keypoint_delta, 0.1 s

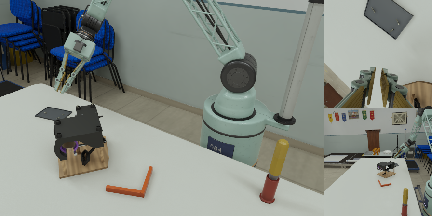R -438 523 1089, -36 72 -60, 90 44 -1, 14. Base. Camera 1461, 1 49 87, 100 -2 0

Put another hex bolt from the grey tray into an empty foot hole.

R494528508491498505493490491 B500500500
